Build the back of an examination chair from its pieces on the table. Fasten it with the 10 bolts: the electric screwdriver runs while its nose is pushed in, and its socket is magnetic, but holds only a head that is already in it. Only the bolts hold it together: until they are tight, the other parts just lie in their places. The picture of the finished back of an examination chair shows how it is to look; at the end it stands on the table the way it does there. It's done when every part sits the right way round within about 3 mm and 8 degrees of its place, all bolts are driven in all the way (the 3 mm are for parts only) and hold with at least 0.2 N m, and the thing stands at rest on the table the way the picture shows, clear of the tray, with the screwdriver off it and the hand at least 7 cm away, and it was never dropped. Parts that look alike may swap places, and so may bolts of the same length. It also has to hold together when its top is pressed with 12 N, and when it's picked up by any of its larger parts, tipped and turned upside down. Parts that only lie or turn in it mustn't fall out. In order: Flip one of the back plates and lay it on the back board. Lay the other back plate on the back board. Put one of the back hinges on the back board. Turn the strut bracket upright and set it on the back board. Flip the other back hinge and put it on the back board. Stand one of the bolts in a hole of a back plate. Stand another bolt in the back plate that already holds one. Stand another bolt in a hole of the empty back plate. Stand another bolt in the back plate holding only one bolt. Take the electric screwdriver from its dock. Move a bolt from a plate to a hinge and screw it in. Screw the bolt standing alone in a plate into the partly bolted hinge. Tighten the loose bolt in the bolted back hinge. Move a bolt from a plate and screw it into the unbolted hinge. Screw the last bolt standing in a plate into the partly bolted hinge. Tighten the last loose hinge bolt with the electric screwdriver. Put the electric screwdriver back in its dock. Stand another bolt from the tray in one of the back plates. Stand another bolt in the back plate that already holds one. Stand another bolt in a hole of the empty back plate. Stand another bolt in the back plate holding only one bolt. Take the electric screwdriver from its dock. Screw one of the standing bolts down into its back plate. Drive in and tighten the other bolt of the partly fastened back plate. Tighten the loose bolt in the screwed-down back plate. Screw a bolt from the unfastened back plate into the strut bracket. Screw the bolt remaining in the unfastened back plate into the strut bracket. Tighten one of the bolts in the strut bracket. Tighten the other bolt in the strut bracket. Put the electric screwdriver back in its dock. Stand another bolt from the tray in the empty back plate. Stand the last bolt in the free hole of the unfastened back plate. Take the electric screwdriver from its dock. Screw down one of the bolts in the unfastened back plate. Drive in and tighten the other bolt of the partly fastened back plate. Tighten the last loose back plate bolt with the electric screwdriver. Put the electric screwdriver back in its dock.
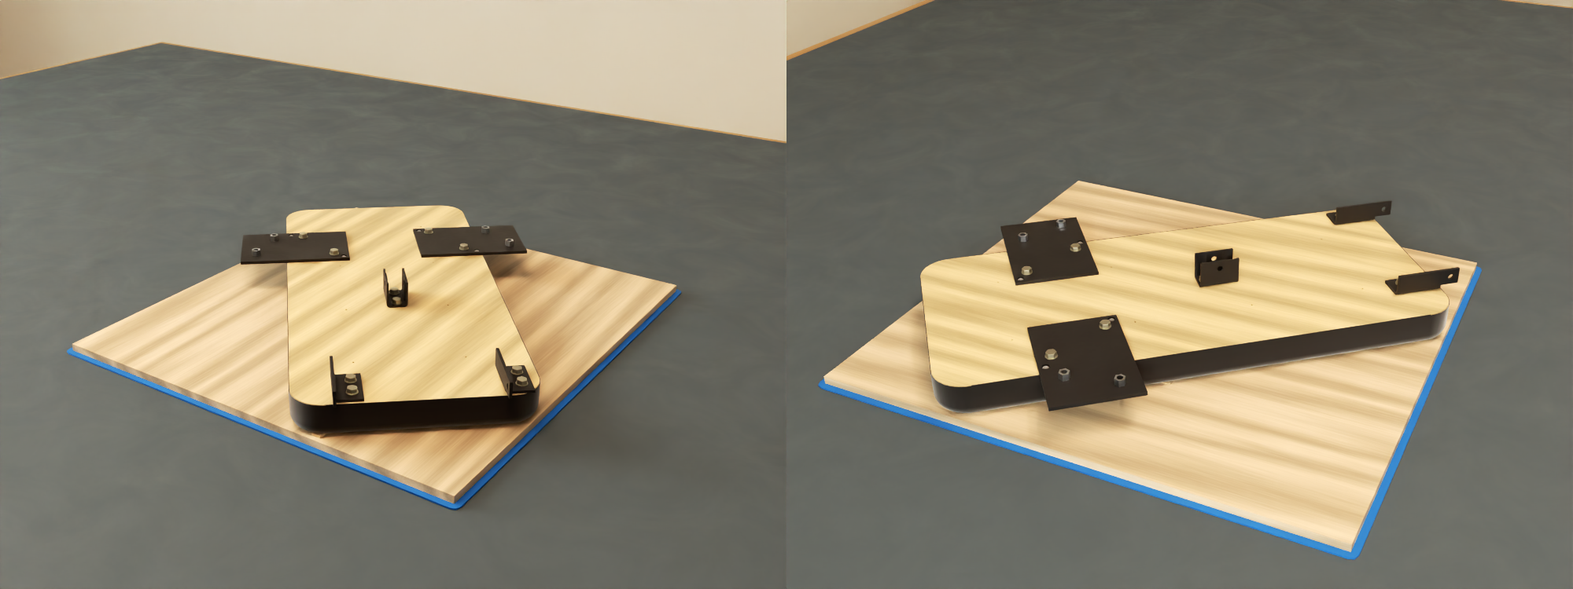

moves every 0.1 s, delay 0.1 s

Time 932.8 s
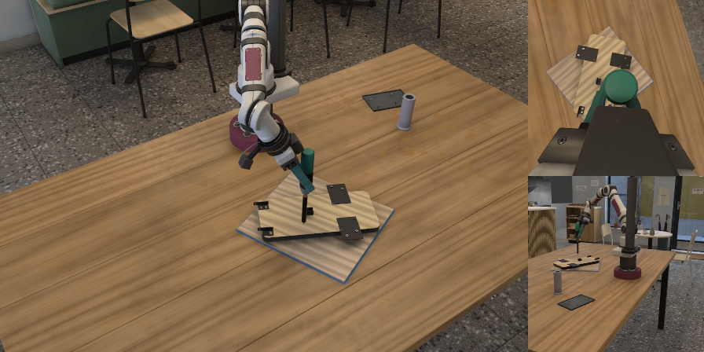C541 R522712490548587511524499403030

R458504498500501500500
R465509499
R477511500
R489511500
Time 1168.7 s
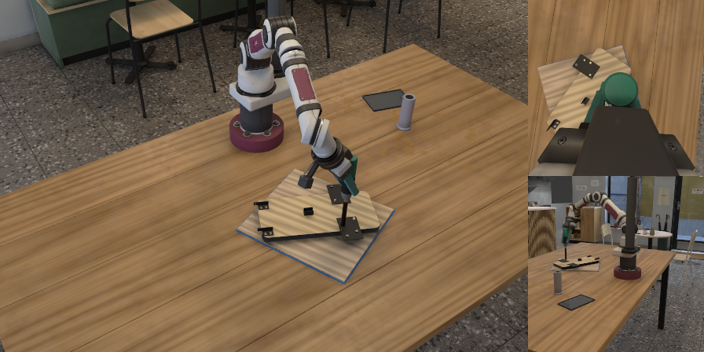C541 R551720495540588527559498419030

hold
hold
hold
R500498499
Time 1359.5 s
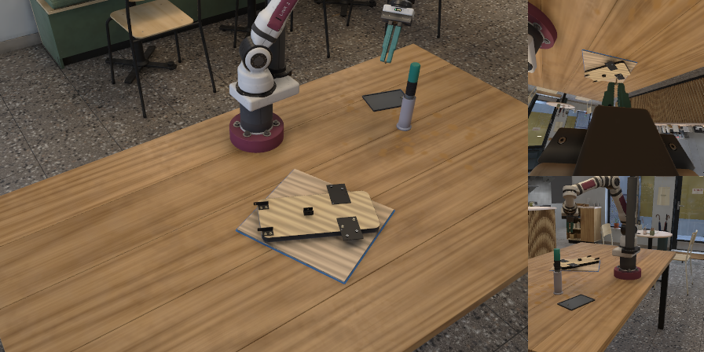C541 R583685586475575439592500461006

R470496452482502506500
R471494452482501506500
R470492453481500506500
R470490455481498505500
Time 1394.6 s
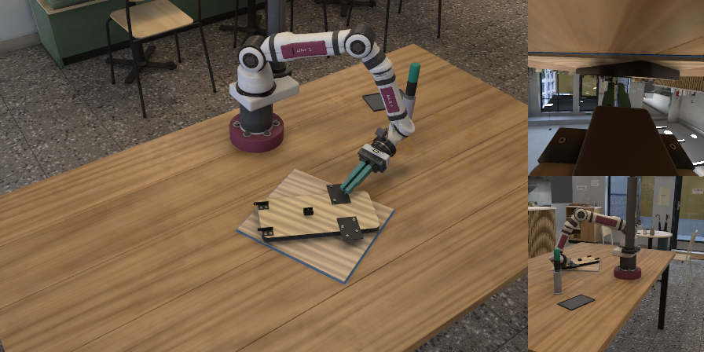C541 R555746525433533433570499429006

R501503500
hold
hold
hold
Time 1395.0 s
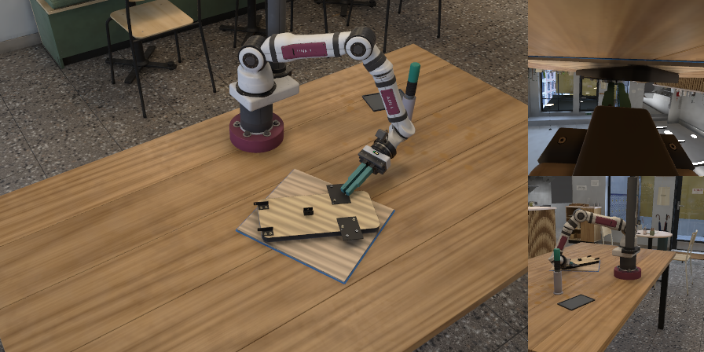C541 R555747525433533433570499429006

R500500500
hold
hold
hold
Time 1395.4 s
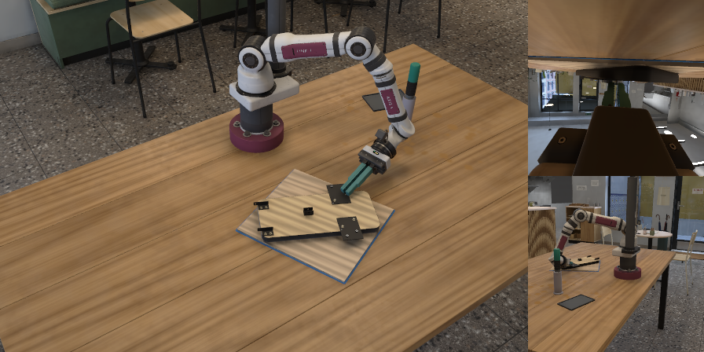C541 R555747525433533433570499429006

hold
hold
hold
hold
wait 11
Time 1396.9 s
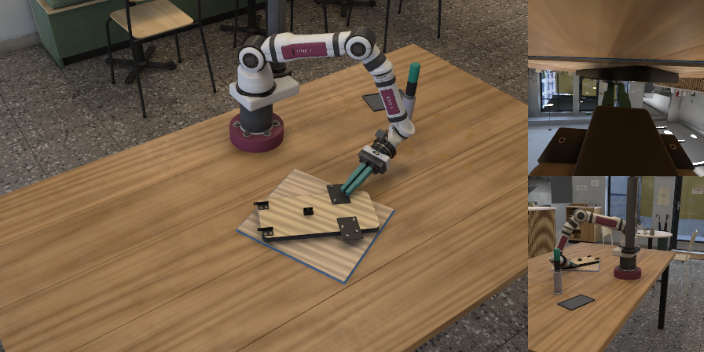C541 R555747525433533433570499429006

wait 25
R500500500500500500514
R500500500500500500504
hold
hold
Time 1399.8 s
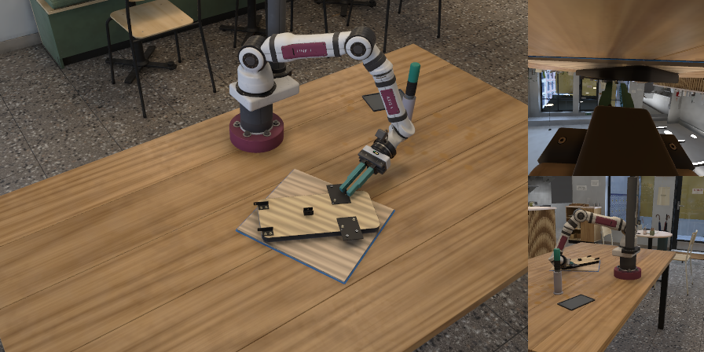C541 R555747525433533433570499429010

hold
hold
hold
hold
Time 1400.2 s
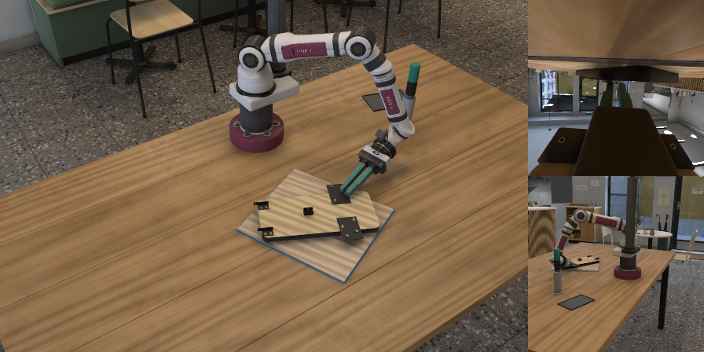C541 R555747525433533433570499429010

R500499500
R501494501
R502490503501500500500
R500487508504502499500
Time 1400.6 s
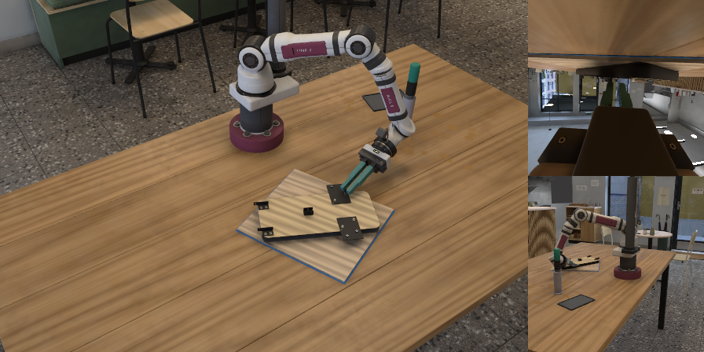C541 R556746525433533433570499429010

R497487514509503498540
R495490520513504498540
R495494525515505497540
R496498529517506496532
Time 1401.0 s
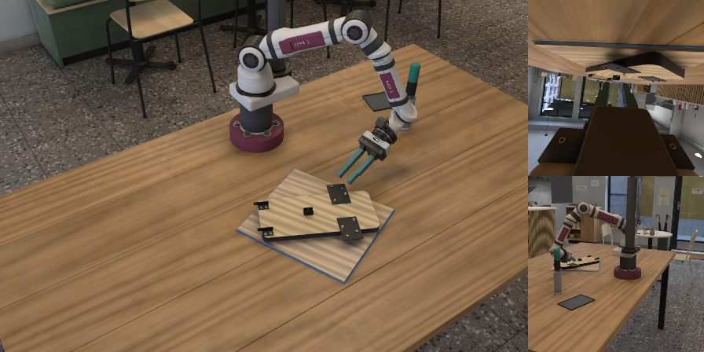C541 R554741532432545442567507426030

R497500531517505495500
R499501532517505494500
R501501533517505493500
R504501533517504493500
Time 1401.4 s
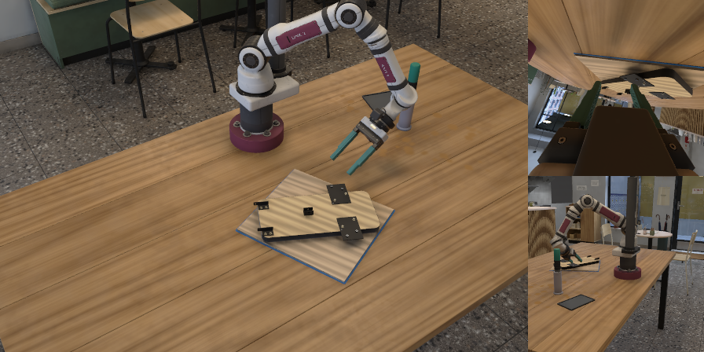C541 R553741543433560457564519426055

R506500534516504492500
R509500535516504491500
R511500535516503490500
R512499535516503489500
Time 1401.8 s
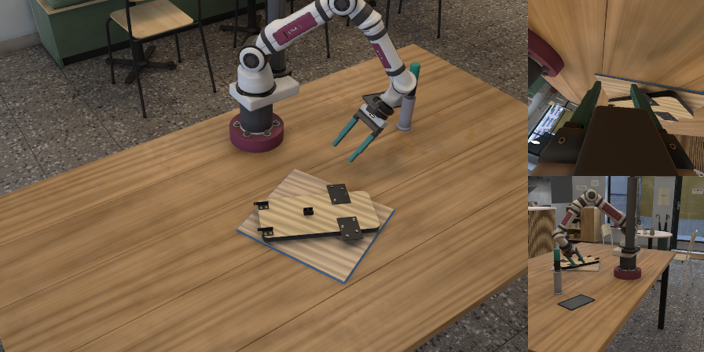C541 R556741558440576477564528428055

R512498535515504488500
R513499535514504488500
R516499533514503487500
R520499531513503486500
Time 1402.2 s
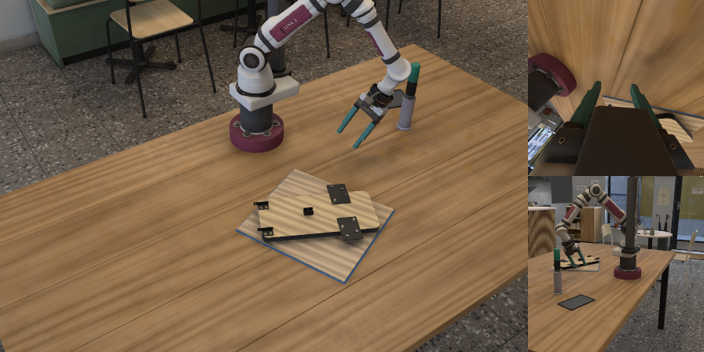C541 R561741573453588496566532432055

R522498530512504486500
R523497529511504485500
R524495528511504484500
R525493525510505484500
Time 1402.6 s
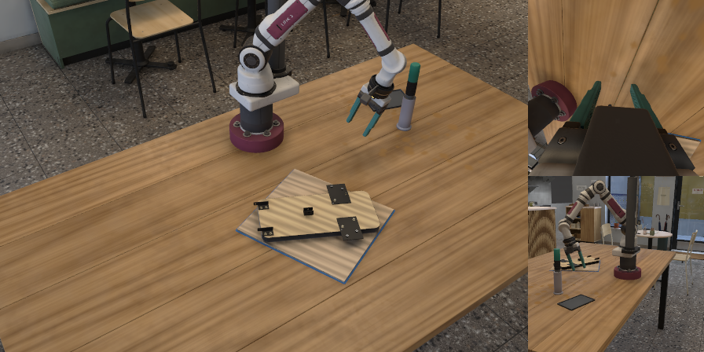C541 R570740586473595514570529434055

R526491523509506484500
R526489520507506483500
R526486517506507483500
R526483514505507483500
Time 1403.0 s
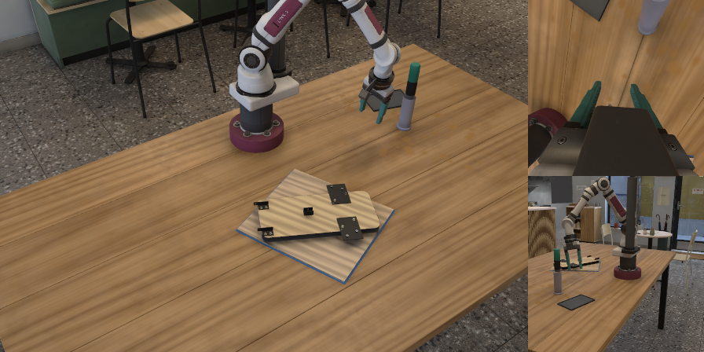C541 R582736597501596527570518431055

R526480511504508483500
R526479509503508484500
R525480507503508486500
R522483505502507488500
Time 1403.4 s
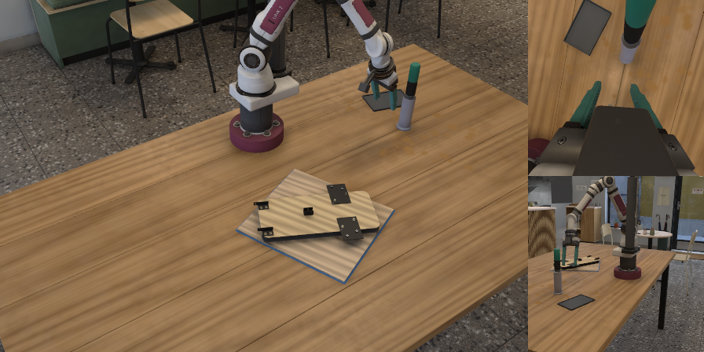C541 R593728601527591530565505424055

R519487505501506490500
R514494505500504494500
R510498505500502497500
R506499504
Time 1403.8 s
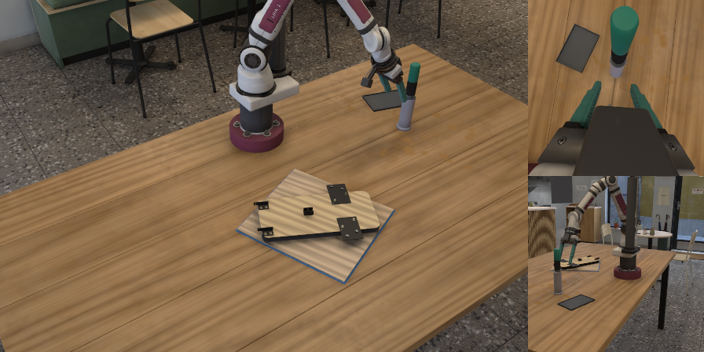C541 R600723603540587528559499419055

hold
hold
hold
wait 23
R503501501
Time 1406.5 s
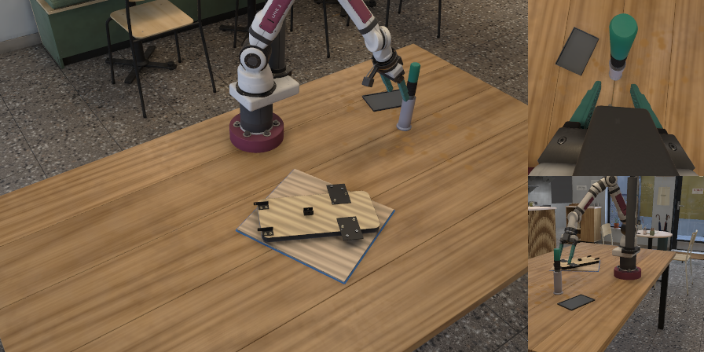C541 R601723604541587528559499419055

R506502504
R510504507
R513505509
R515505511
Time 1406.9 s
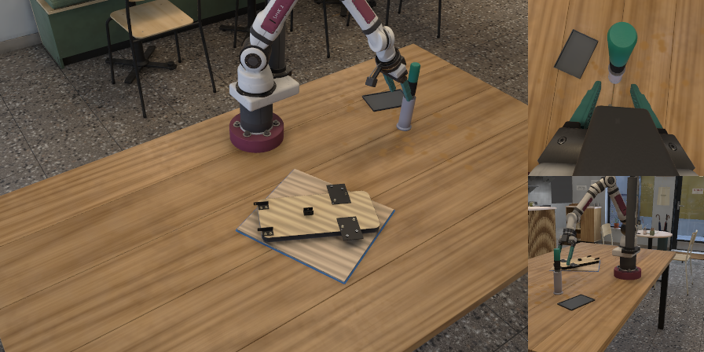C541 R603724606540587528559499419055

R517504513
R516503511
R514502509
R511501507
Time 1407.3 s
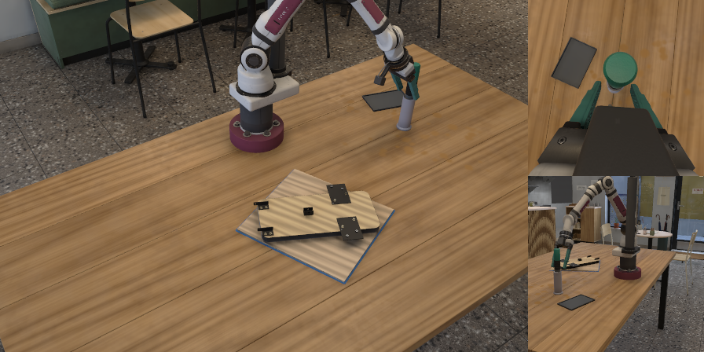C541 R611727611540587528559499419055

R507501505
R503500502
hold
R500499500500500499460
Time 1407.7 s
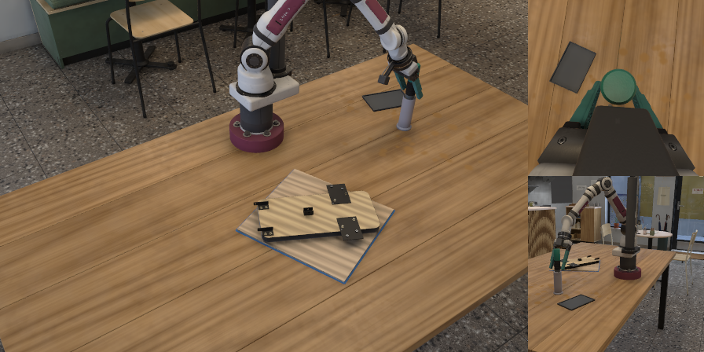C541 R613727613540587528559499419055

R500500500500500499460
R500500500500500500460
R500500500500500500460
R500500500500500500461
